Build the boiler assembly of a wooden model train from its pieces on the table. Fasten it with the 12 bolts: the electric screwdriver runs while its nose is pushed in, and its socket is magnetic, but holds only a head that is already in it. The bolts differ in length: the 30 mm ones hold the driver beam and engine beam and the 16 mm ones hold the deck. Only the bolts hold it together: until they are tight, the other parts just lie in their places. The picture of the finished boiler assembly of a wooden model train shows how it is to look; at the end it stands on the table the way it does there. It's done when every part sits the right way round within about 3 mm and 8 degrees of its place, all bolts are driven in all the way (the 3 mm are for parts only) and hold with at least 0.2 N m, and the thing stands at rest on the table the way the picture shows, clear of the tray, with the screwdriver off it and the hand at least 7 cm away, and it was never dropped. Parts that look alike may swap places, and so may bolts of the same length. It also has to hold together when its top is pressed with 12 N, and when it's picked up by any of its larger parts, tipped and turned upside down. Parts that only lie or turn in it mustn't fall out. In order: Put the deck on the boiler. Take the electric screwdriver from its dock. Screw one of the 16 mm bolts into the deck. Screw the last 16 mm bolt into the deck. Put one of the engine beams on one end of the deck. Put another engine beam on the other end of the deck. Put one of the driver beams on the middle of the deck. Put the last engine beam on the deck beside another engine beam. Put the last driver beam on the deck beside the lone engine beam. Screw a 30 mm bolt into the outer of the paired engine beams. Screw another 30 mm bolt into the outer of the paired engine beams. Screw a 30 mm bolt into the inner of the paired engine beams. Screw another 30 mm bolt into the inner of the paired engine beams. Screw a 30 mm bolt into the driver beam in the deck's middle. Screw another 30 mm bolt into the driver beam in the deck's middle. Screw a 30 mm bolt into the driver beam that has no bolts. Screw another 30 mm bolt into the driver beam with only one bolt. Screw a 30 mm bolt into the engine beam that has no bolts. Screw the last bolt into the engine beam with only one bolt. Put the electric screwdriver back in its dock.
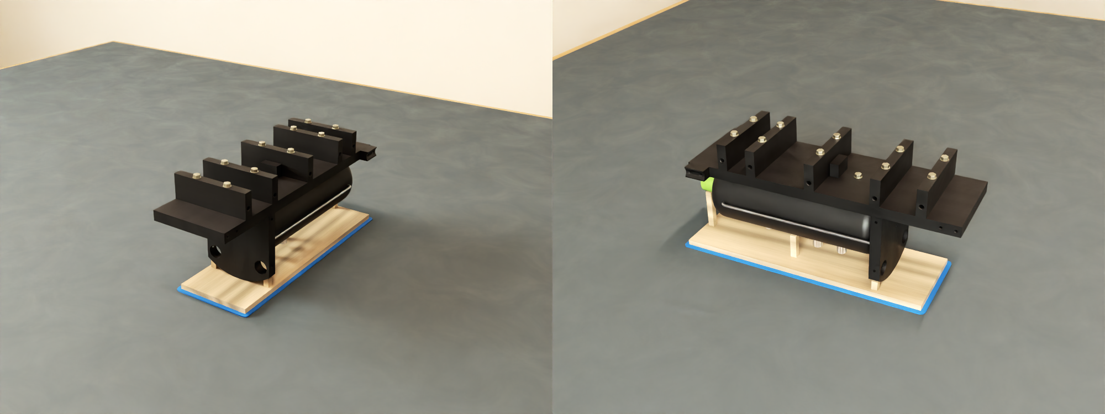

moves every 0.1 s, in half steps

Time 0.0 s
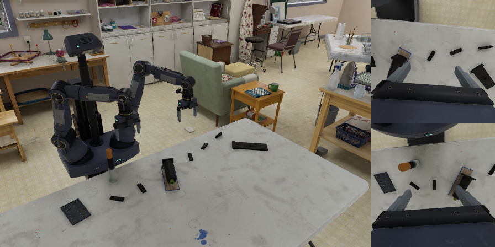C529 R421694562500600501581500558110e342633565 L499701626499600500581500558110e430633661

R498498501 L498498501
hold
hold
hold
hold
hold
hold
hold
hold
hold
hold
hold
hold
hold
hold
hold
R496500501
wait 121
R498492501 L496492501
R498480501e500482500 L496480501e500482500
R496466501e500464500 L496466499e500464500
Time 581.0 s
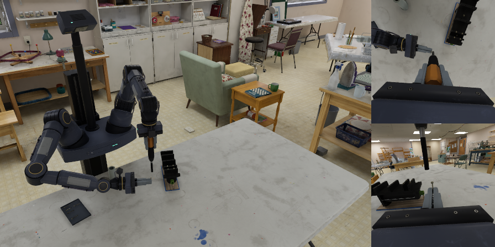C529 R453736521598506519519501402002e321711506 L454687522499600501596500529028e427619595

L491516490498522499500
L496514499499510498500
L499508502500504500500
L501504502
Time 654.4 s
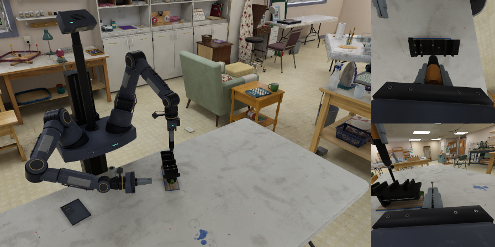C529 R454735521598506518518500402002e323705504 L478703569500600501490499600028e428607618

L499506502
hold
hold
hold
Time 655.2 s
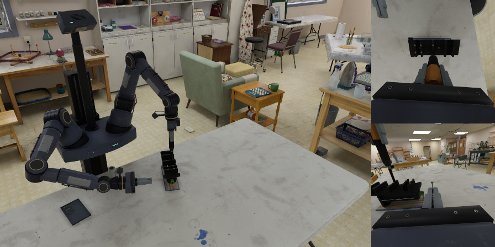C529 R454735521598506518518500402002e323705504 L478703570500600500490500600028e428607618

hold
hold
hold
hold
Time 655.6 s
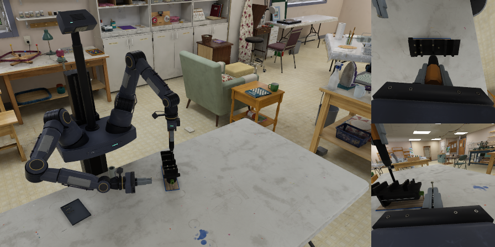C529 R454735521598506518518500402002e323705504 L478703570500600500490500600028e428607618

hold
hold
hold
hold
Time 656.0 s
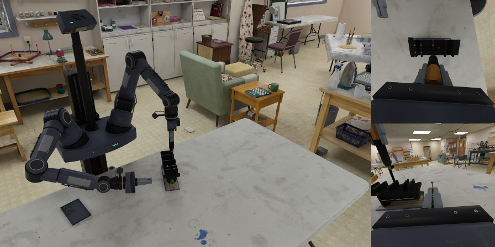C529 R454735521598506518518500402002e323705504 L478703570500600500490500600028e428607618

hold
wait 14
L499500502
L498494501
L495482497500508500500
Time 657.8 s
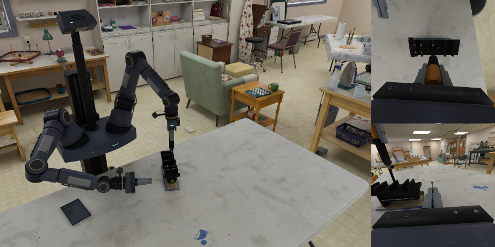C529 R454735521598506518518500402002e323705504 L478703569500600501491499600028e428607618

L493468490500518500500
L484452473498530501500
L476452461498542501500
L470456446500552500500
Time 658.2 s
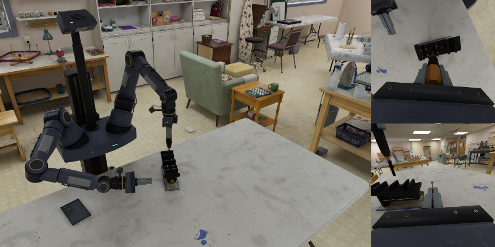C529 R454735521598506518518500402002e323705504 L475695564500600500513500599028e427606620

L468464438500554500500
L463470429500556500500
L460472424500558500500
L460476424500556500500
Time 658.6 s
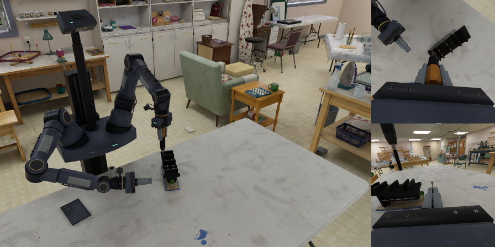C529 R454735521598506518518500402002e323705504 L466687546500600501558499581028e427609613

L460480424498556501500
L460484426498558501500
L461490430500558500500
L462498434500558500500
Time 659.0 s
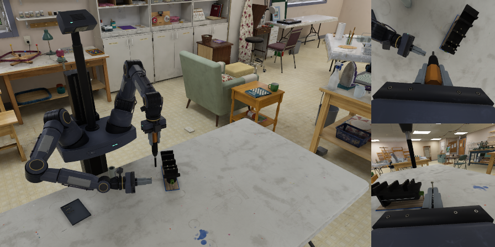C529 R454735521598506518518500402002e323705504 L458685529500600501588500548028e427614602

L467506441498556501500
L478514458498544501500
L487518475498532501500
L494518487499518498500
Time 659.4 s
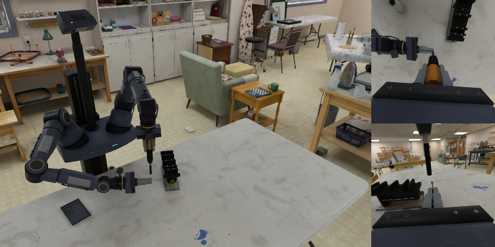C529 R454735521598506518518500402002e323705504 L453689521499600501598500520028e427620595

L497512497499506498500
L499506502
hold
R501498502 L501498502
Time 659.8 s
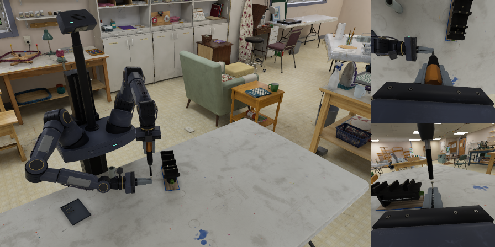C529 R454735521598506518518500402002e323705504 L453691520500600501598500518028e427620594

hold
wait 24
L499498504
L501502502
L501504502
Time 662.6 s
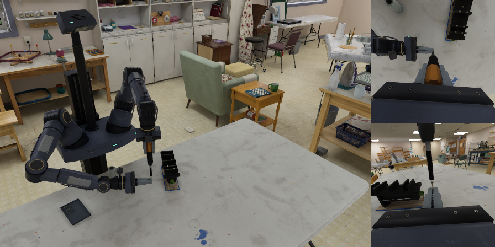C529 R454735521598506518518500402002e323705504 L453691520500600501598500519028e427621594

L501504502
L499502502
hold
L499500502500492500500
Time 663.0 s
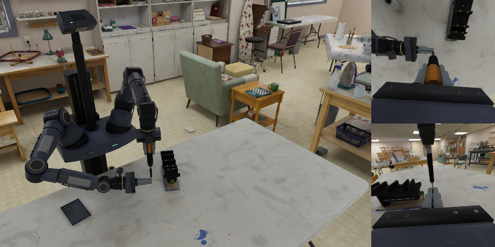C529 R454735521598506518518500402002e323705504 L453692520500600501598500519028e427621594

L499498502500470500500
L499498502500446500500
L499498502498424501500
L499498502498410501500
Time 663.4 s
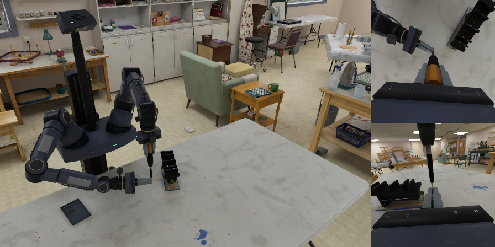C529 R454735521598506518518500402002e323705504 L453692520500600500579500561028e425621593

L499498504500402500500
L499498504500400500500
L499498504498400501500
L499498502498398501500e475506484
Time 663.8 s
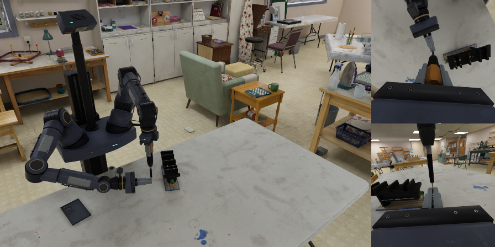C529 R454735521598506518518500402002e323705504 L454693520500600500514500599028e421620591

L499498502500402500500
L496498501500402500500
L499498502500398500500
L499498504500398500500
